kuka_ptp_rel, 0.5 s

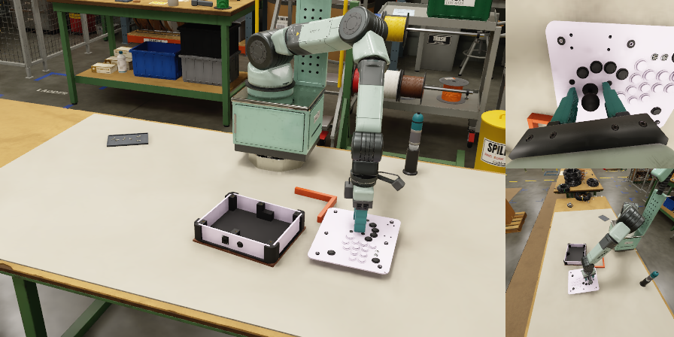R joints -66 66 -32 88 49 43 88, 370 347 42, -5 0 -100, 97 22 -4, 46. Camera 1645 509 829, -84 -31 -45, -34 94 0

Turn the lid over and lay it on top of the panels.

PTP_REL {A1 0.04, A2 0.12, A3 0.18, A4 0.00, A5 0.02, A6 -0.03, A7 -0.06}
GRIP(6.1)
